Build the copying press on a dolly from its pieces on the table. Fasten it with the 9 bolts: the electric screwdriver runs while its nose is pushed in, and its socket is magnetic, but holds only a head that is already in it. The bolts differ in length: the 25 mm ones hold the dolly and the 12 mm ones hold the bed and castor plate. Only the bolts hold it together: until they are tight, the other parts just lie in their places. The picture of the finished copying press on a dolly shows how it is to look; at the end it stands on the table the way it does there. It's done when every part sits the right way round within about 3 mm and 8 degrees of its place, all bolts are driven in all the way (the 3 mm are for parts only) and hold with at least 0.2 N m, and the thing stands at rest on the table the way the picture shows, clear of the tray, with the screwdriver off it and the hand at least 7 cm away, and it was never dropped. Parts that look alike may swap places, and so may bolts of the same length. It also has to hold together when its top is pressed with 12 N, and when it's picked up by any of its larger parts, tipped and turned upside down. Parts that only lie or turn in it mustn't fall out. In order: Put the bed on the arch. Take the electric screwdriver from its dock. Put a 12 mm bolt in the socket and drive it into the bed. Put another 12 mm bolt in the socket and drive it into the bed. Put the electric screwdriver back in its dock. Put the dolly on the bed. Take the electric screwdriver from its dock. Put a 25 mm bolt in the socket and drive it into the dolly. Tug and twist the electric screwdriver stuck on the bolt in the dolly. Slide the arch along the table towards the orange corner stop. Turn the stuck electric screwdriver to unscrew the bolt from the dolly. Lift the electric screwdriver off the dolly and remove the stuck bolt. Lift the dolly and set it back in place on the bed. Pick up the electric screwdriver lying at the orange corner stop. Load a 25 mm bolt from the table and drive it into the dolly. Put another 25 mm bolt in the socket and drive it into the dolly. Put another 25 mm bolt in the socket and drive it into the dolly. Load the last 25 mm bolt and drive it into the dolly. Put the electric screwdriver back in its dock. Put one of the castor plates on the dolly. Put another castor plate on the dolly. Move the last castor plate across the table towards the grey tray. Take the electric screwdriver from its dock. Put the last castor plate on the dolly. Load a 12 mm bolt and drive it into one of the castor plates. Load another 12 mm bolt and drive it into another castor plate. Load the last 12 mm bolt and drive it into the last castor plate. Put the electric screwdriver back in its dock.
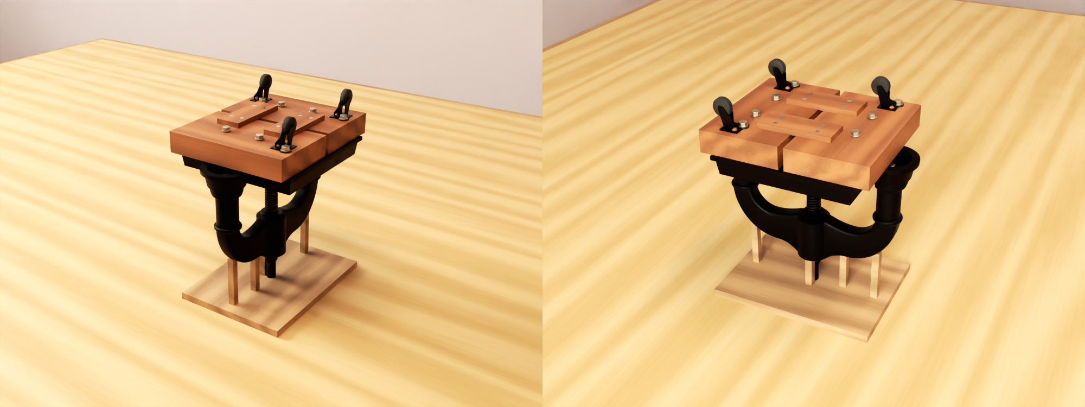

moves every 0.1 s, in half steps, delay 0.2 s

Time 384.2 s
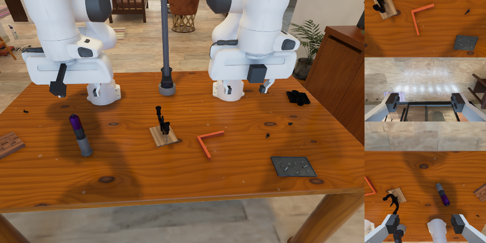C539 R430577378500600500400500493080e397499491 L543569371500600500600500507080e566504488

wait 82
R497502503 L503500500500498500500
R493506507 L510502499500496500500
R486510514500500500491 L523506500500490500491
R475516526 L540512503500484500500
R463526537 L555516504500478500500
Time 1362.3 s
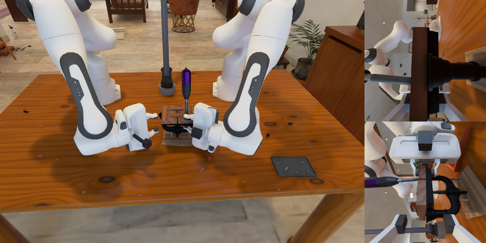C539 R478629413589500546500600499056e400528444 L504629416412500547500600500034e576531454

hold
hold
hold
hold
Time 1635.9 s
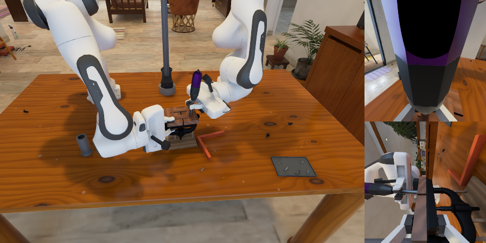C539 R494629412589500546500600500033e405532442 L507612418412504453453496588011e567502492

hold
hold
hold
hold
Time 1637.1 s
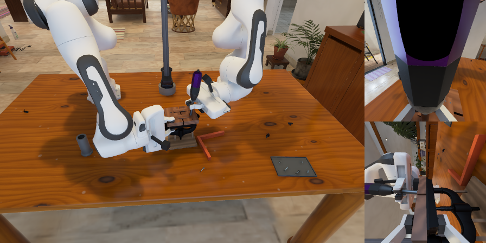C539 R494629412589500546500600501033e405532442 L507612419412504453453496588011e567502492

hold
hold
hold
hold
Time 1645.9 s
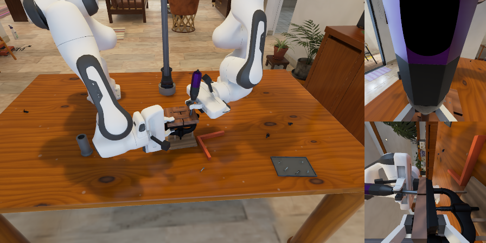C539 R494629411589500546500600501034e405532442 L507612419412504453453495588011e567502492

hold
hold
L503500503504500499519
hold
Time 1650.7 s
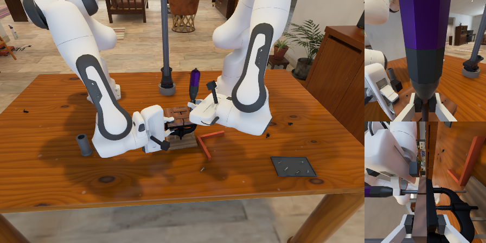C539 R494629411589500546500600500033e405532442 L510611423411500546545510589010e575517467

L501500499500464497500
L500500497501460499500
L500500497501462499500
L501500499500462500500
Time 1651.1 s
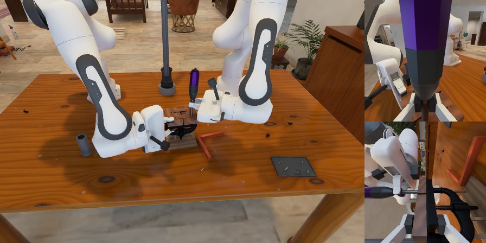C539 R494629411589500546500600500034e405531442 L509611422402501521521510597010e575511474

L501500501501466499500
L500502500501464499500
L499502499501460499500
L500500503503466497500
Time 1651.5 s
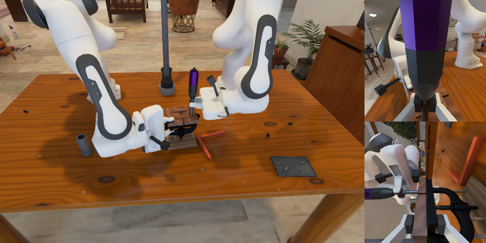C539 R494629411589500546500600500033e405531442 L509611421400500490490510599010e573506483

L501500501501464499500
L500500500501464499500
L500500500503468500500
L501500501503476500500
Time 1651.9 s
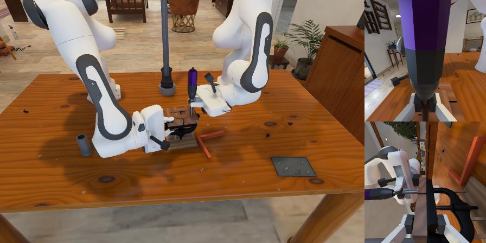C539 R494629411589500546500600500033e405531442 L509611421405500467468510594010e570504488

L501502501501484499500
L500502503
L501502504503500500500
hold
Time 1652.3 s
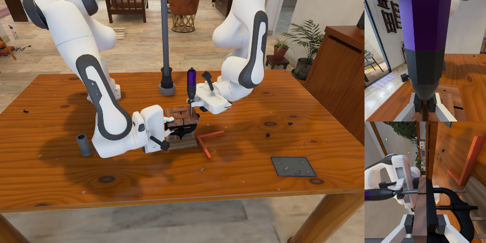C539 R494629411589500546500600500034e405532442 L509611421412500453453511588010e568502493

hold
hold
L501502501
hold
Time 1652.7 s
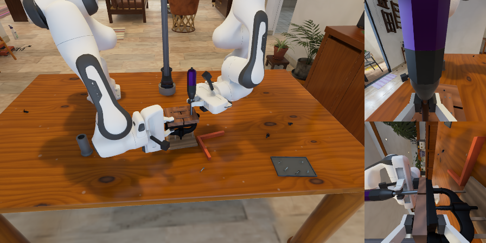C539 R494629411589500546500600500034e405531442 L509611421411501454454510588010e568502493

hold
hold
hold
hold
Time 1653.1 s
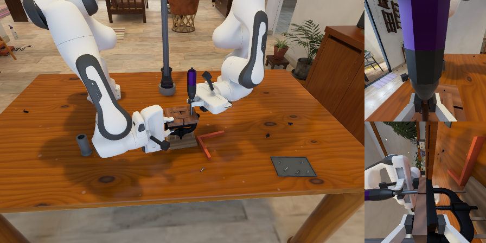C539 R494629411589500546500600500034e405531442 L509611421412500453453510588010e568502493

hold
hold
hold
hold
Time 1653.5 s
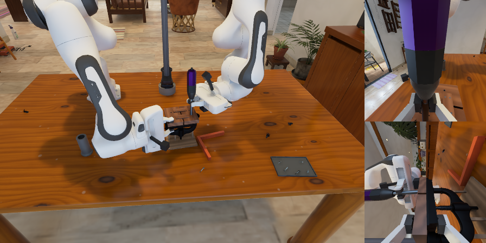C539 R494629411589500546500600500033e405532442 L509611421412500453453510588010e568502493

hold
hold
hold
hold
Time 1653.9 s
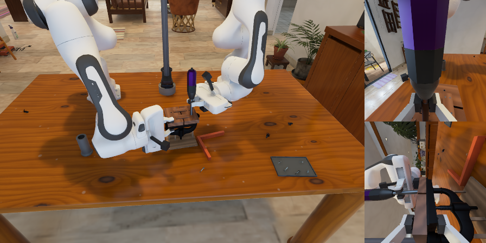C539 R494629411589500546500600500033e405532442 L509611421412501453454510588010e568502493

hold
hold
hold
hold
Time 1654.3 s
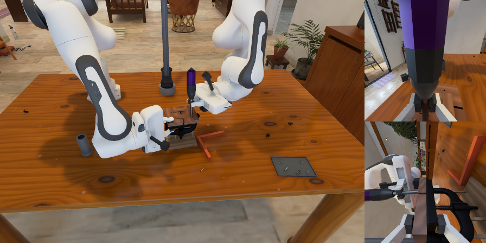C539 R494629411589500546500600500034e405532442 L509611421412500453453510588010e568502493

hold
hold
hold
hold
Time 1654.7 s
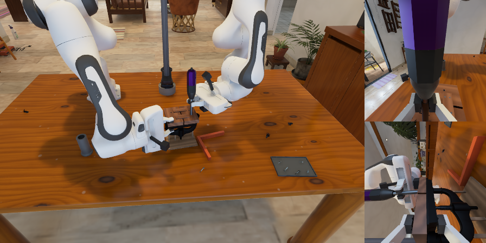C539 R494629411589500546500600500034e405532442 L509611421412500453453510588010e568502493

hold
hold
hold
hold
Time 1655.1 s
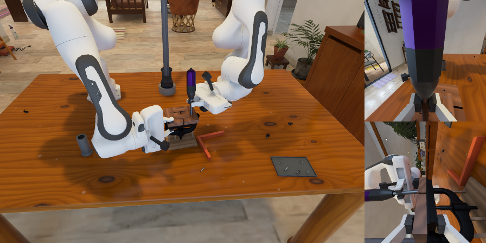C539 R494629411589500546500600500033e405532442 L509611421412500453453510588010e568502493

hold
hold
hold
hold
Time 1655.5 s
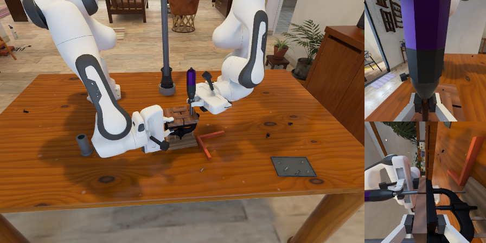C539 R494629411589500546499600500034e405531442 L509611421411501454455509589010e568502493

hold
hold
hold
hold
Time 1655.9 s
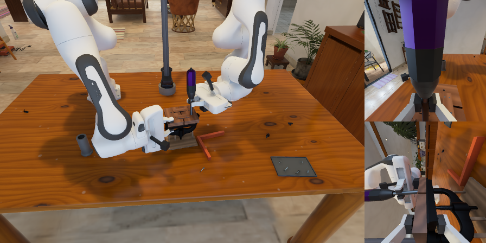C539 R493629411589500546500600500034e405532442 L509611421412500453454510588010e568502493

hold
hold
hold
hold
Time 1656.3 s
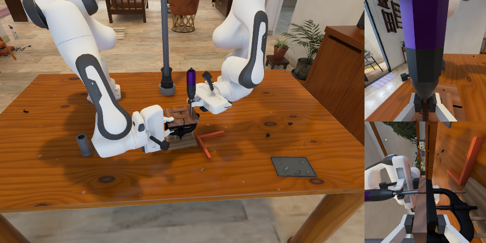C539 R493629411589501546499600500033e405531442 L509611421411501454455509589010e568502493

hold
hold
hold
R501500504501502499514 L501500501501504499520
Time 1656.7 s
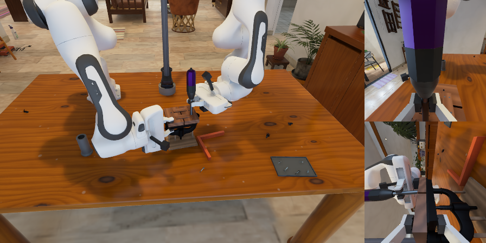C539 R494629411589500546500600500033e405532442 L509611421412500452452510587010e568502493

R503500503501500499510 L503500500501500499500
L500500500
R500500500
hold
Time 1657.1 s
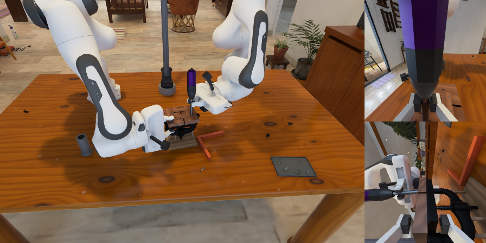C539 R494629411589500546500600500044e405532442 L509612421412501453454509588026e568502493

hold
hold
hold
hold
